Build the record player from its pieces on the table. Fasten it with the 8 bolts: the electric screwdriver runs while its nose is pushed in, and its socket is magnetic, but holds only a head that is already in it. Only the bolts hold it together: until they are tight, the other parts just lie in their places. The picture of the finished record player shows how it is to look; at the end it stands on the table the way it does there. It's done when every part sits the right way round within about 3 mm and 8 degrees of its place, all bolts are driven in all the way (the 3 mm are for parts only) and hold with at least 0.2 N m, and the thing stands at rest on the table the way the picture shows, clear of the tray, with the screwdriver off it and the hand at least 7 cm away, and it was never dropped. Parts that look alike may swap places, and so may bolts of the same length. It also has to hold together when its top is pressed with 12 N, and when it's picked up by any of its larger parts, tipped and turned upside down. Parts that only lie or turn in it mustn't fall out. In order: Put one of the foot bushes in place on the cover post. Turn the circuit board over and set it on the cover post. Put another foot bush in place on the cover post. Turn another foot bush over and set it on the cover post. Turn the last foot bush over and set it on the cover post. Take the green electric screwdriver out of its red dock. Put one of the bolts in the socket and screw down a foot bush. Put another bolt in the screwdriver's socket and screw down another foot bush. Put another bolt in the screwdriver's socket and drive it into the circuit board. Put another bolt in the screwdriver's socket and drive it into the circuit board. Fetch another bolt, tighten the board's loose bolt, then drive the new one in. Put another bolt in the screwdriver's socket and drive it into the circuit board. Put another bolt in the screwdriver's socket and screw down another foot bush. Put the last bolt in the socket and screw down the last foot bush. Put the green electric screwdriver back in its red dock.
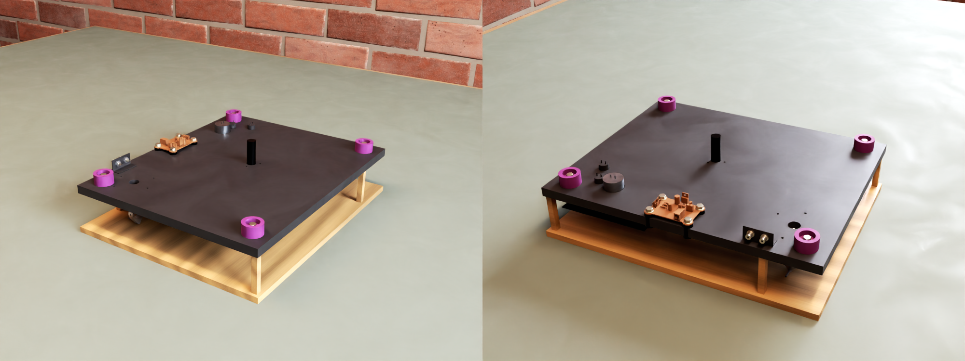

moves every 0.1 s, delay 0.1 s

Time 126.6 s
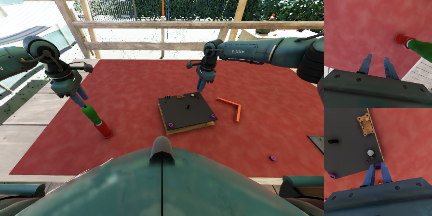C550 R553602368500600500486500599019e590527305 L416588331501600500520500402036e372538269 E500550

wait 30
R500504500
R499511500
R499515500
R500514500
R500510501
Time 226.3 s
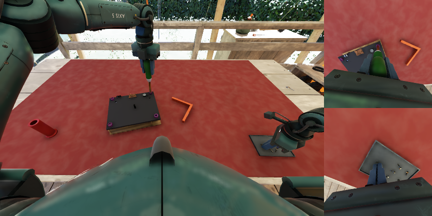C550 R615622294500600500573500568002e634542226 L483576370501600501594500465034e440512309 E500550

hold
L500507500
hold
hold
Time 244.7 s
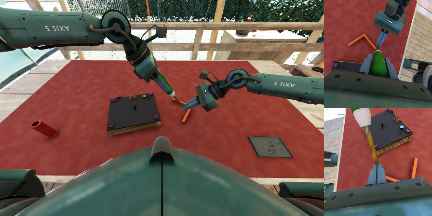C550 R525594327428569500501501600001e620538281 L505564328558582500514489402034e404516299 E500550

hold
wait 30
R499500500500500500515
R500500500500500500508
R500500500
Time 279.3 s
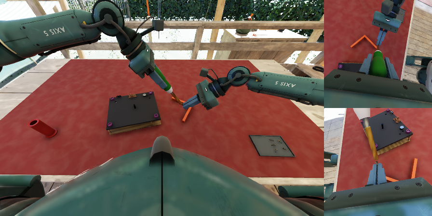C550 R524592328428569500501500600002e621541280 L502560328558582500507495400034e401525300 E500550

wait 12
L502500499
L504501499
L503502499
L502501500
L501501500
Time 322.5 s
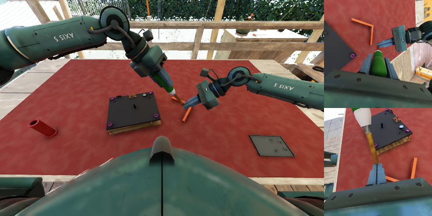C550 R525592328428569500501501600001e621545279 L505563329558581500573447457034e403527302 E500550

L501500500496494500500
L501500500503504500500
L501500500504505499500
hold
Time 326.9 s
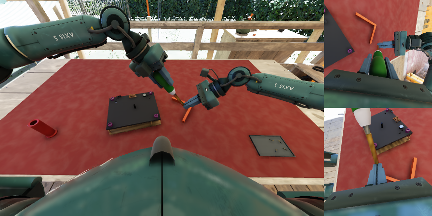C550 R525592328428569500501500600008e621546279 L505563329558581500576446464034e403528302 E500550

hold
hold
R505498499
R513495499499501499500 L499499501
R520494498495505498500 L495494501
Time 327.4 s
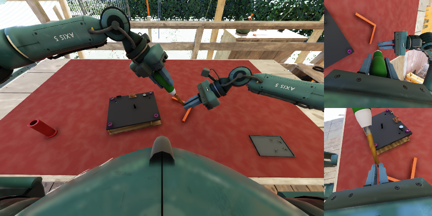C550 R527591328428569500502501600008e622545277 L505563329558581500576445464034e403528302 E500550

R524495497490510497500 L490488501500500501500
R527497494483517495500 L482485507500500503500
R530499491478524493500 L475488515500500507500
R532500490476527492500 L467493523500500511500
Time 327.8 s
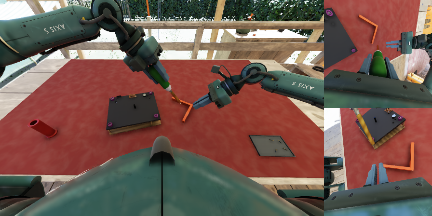C550 R538590325433574501526523594008e626542270 L498558333554584500579449464034e401525300 E500550

R534501490476528491500 L460497529500500514500
R535503490476529491500 L456501533500500516500
R535504491477531491500 L454504534500500517500
R535505492479531492500 L455507533500500517500e508490502
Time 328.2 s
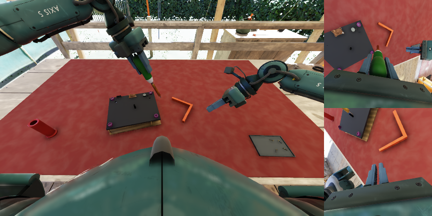C550 R553590321443582500565545562008e630539262 L480558346534594499588468464034e403521301 E500550

R536505492480532492500 L455509534501500517500
R536507492481532491500 L457511534501500516500
R536509491481533491500 L458513533501500515500
R535509491482533492500 L464515528501500513500
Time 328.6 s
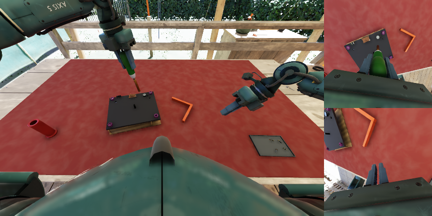C550 R568593318453588501588546511008e633538253 L462563360512599500593489464034e407519303 E500550

R535508490484534492500 L472515522500500511500
R535508491485534491500 L483515514500500507500
R535508492486535491500 L492515506
R536508492487535491500 L497510501501500501500
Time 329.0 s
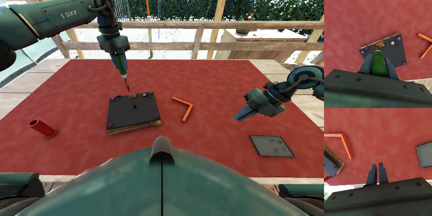C550 R583597314465594501584532457008e634538246 L453569366502600500593499464034e410521304 E500550

R537508491488536492500 L499504500
R536509491489536492500
R536510491490536491500
R536511491492537491500
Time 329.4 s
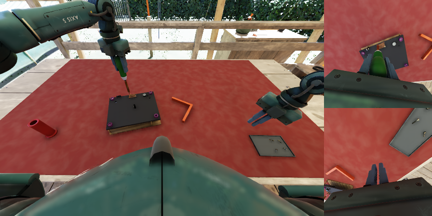C550 R599601310477597501553513416008e635538239 L453571366501600501593499464034e410522304 E500550

R536512491493537491500e500503486
R536513491494537492500
R536514491495537492500
R535515491496537492500
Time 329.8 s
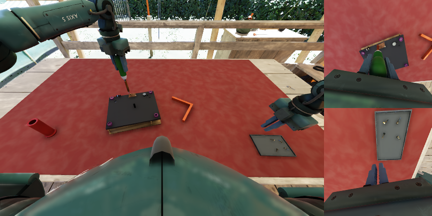C550 R614605306489599501501501400008e635538233 L453570366501600501593499464034e410521304 E500550

R534515490497535492500e500502491
R527516492498529493500 Le501496500
R518516494499520495500e500502497
R509515497500511497500
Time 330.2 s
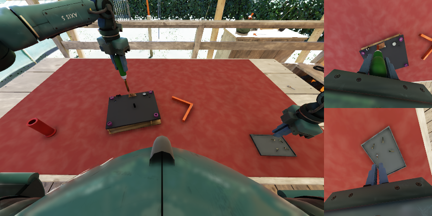C550 R626612303499600500460500408008e635538231 L453569366501600501593499464034e410520304 E500550

R504514499
R501509500
R500504500500500500500
hold
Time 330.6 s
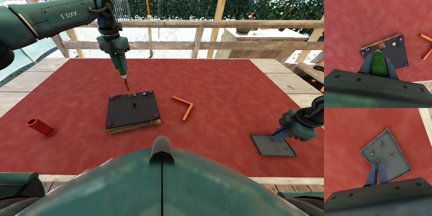C550 R627615303500600500456500410008e635538231 L453569366501600501593499464034e410520304 E500550

hold
hold
hold
hold
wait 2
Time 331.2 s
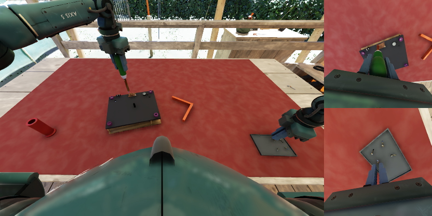C550 R627615303500600500456500410008e635538231 L453569366501600501593499464034e410520304 E500550

hold
hold
hold
hold
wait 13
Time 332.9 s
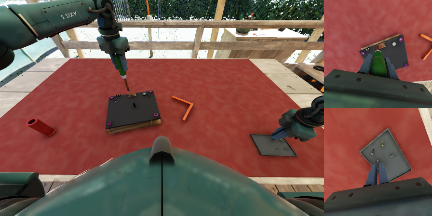C550 R627615303500600500456500410008e635538231 L453569366501600501593499464034e410520304 E500550

hold
hold
hold
hold
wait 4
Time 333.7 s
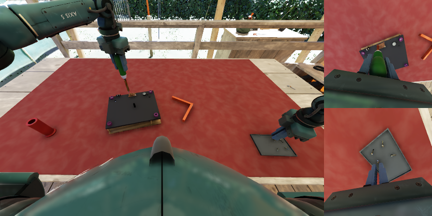C550 R627615303500600500456500410008e635538231 L453569366501600501593499464034e410520304 E500550

hold
hold
hold
hold
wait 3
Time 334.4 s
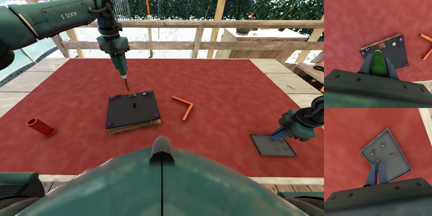C550 R627615303500600500456500410008e635538231 L453569366501600501593499464034e410520304 E500550

hold
hold
hold
hold
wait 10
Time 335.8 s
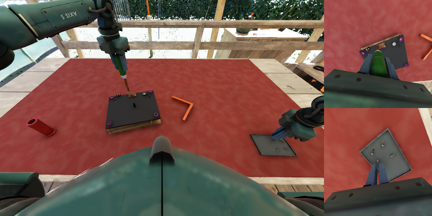C550 R627615303500600500456500410008e635538231 L453569366501600501593499464034e410520304 E500550

hold
hold
hold
hold
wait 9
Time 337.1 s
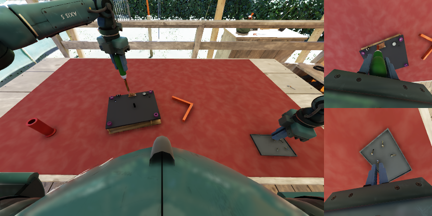C550 R627615303500600500456500410008e635538231 L453569366501600501593499464034e410520304 E500550

hold
hold
hold
hold
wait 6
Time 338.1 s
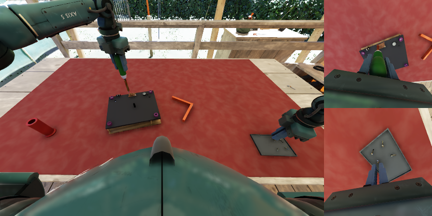C550 R627615303500600500456500410008e635538231 L453569366501600501593499464034e410520304 E500550

hold
R499504499 L499502499
R499508499 L498506499
R499510499 L498505499
R500509500
R500508500
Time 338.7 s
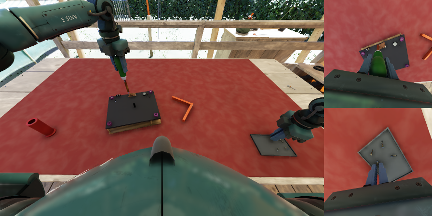C550 R626618302500600500456500410008e635538232 L453571366501600501593499464034e409521304 E500550

R500506500
hold
hold
R500501500500500500492
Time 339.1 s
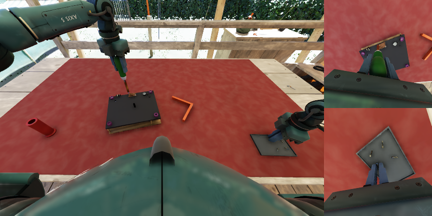C550 R626620303500600500456500410008e635538233 L453570366501600501593499464034e409521304 E500550

hold
hold
hold
hold
hold
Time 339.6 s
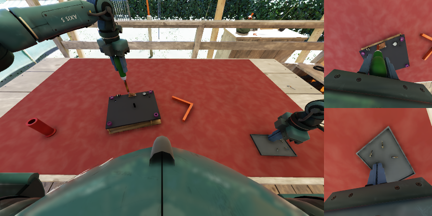C550 R626620303500600500456500410002e635538233 L453570366501600501593499464034e409521304 E500550

hold
hold
hold
hold
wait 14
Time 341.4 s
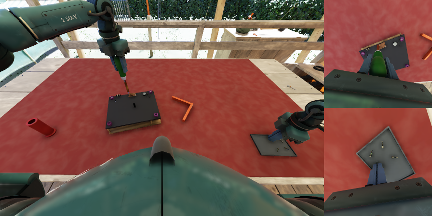C550 R626620303500600500456500410002e635538233 L453570366501600501593499464034e409521304 E500550

hold
hold
hold
hold
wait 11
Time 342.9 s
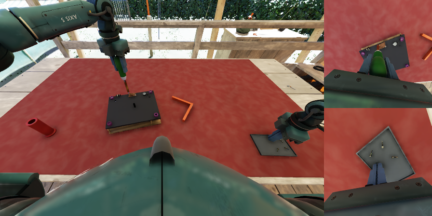C550 R626620303500600500456500410002e635538233 L453570366501600501593499464034e409521304 E500550

hold
hold
hold
L501501500
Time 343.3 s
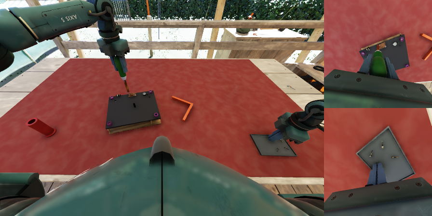C550 R626620303500600500456500410002e635538233 L453570366501600501593499464034e409521304 E500550

L500503500
L500504500
L500503500
L500502500
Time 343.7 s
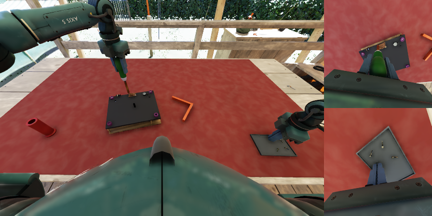C550 R626620303500600500456500410002e635538233 L453572366501600501593499464034e409522304 E500550

L500503500
L500503500
L500503500
R500500500 L500499500
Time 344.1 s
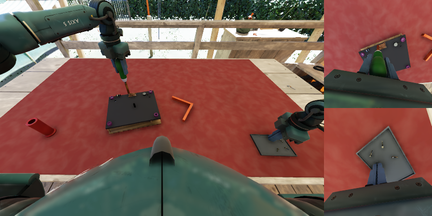C550 R626620303500600500456500410002e635538233 L453573366501600501593499464034e409522304 E500550

hold
hold
hold
hold
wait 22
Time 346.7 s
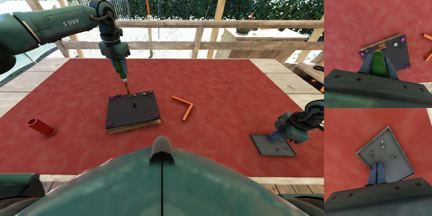C550 R626620303500600500456500410002e635538233 L453573366501600501593499464034e409522304 E500550

hold
hold
hold
hold
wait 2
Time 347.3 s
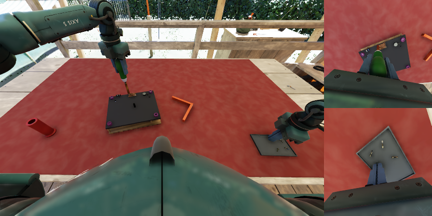C550 R626620303500600500456500410002e635538233 L453573366501600501593499464034e409522304 E500550

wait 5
L500502500
L500506500
L500509500
L500510500
hold
hold
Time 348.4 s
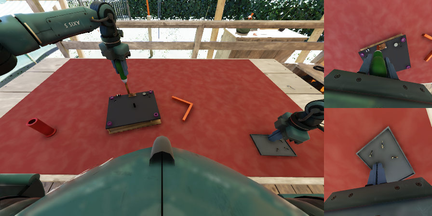C550 R626620303500600500456500410002e635538233 L453574366501600501593499464034e409523304 E500550

hold
hold
hold
hold
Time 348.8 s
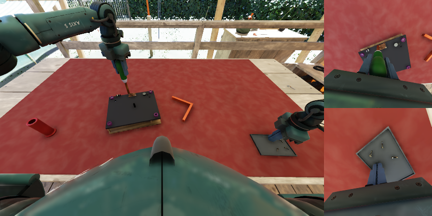C550 R626620303500600500456500410002e635538233 L453574366501600501593500464034e409523304 E500550

hold
hold
L500507500
hold
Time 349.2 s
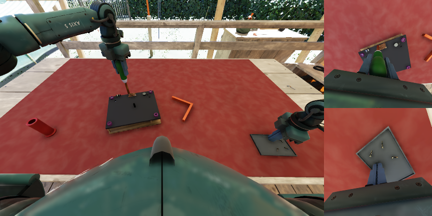C550 R626620303500600500456500410002e635538233 L453574366501600501593500464034e409523304 E500550

hold
L500507501
hold
L500507500
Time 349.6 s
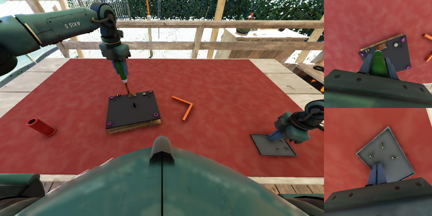C550 R626620303500600500456500410002e635538233 L453575366501600501593499464034e409523305 E500550

hold
hold
hold
hold
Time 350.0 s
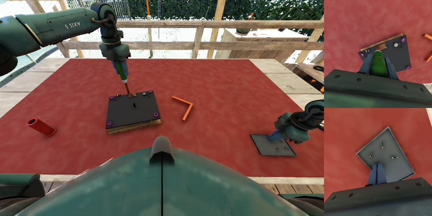C550 R626620303500600500456500410002e635538233 L453575366501600501593500464034e409523304 E500550

L499507500
hold
L500507501
L500507501
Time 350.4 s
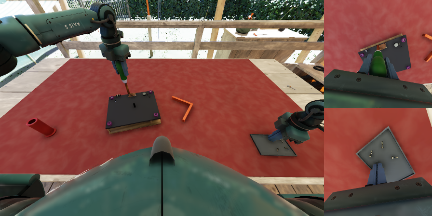C550 R626620303500600500456500410002e635538233 L453575366501600501593499464034e409523304 E500550

L500508500
hold
hold
hold
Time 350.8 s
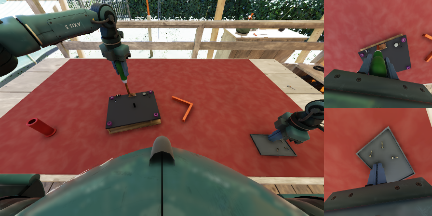C550 R626620303500600500456500410002e635538233 L453575366501600501593500464034e409523304 E500550

hold
hold
hold
hold
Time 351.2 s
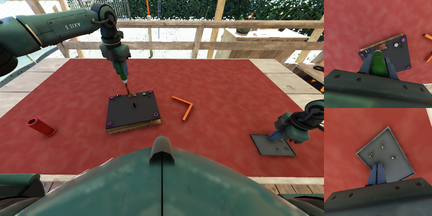C550 R626620303500600500456500410002e635538233 L453575366501600501593500464034e409523304 E500550

hold
hold
L500507500
hold
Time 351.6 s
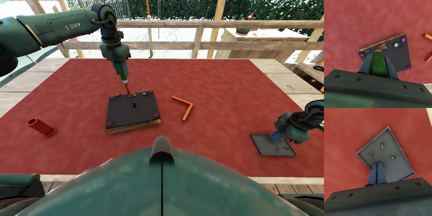C550 R626620303500600500456500410002e635538233 L453575366501600501593500464034e409523304 E500550

hold
hold
hold
hold
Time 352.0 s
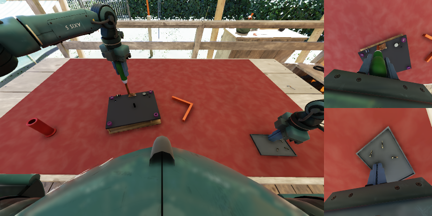C550 R626620303500600500456500410002e635538233 L453575366501600501593500464034e409523304 E500550

hold
L499503501
L499500500500499499500
L500499500
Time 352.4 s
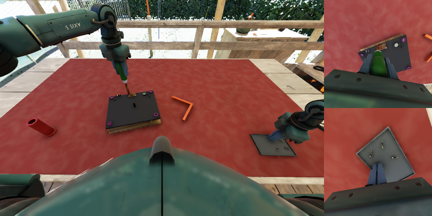C550 R626620303500600500456500410002e635538233 L453575366501600501593499464034e408523304 E500550

L500500500500498500500
L500500500500497500500
L500500500500496500500
L500499500500500500500
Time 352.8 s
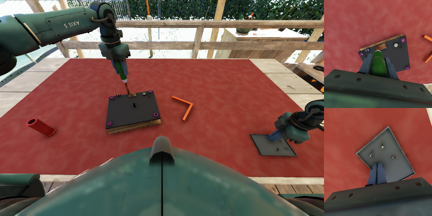C550 R626620303500600500456500410002e635538233 L453574366501600501595499468034e408523304 E500550

L500499500500504500500
L500499500500502500500
L500498500500499500500
L500496500500498500500
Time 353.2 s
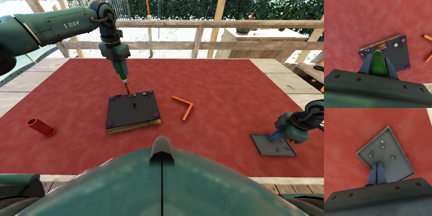C550 R626620303500600500456500410002e635538233 L453574366501600501594499466034e409523304 E500550

L500494500
hold
hold
hold
